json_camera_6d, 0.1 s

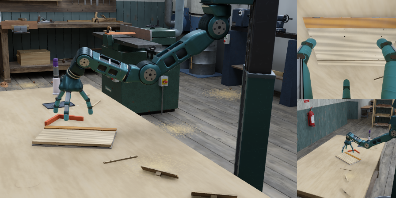R -318 57 1636, -4 98 18, 85 12 -51, 148, tips 0 -84 152, 73 42 152, -72 42 153. Base. Camera 593, 3 -97 -26
{"arm": {"position": [-0.318, 0.057, 1.636], "rotation": [0.524, -0.132, 0.841, 0.851, 0.124, -0.510], "gripper": 0.148, "thumb": [0.000, -0.084, 0.152], "index": [0.073, 0.042, 0.152], "middle": [-0.072, 0.042, 0.153]}, "base": [0.000, 0.000, 0.000]}

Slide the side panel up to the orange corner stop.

{"arm": {"position": [-0.320, 0.062, 1.637], "rotation": [0.523, -0.131, 0.842, 0.852, 0.123, -0.509], "gripper": 0.147, "thumb": [0.000, -0.084, 0.153], "index": [0.073, 0.042, 0.152], "middle": [-0.072, 0.042, 0.152]}, "base": [0.000, 0.000, 0.000]}
